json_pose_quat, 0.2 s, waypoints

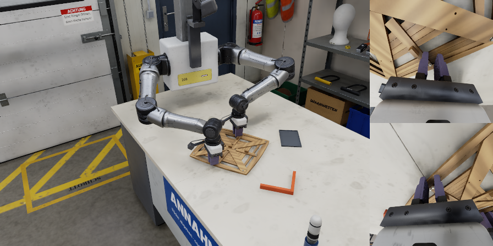R 617 -123 27, 0 0 -100, -100 5 0, 16. L 451 89 27, 0 0 -100, -100 5 0, 16. Base. Camera 1651 -568 896, -82 26 -51, 33 94 -6
{"right": {"position": [0.617, -0.123, 0.027], "rotation": [0.001, -0.688, 0.725, 0.001], "gripper": 0.016}, "left": {"position": [0.451, 0.089, 0.027], "rotation": [0.002, 0.688, -0.726, -0.001], "gripper": 0.016}, "base": [0.000, 0.000, 0.000]}

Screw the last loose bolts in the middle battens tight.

{"right": {"position": [0.616, -0.123, 0.027], "gripper": 0.010}, "left": {"gripper": 0.010}}
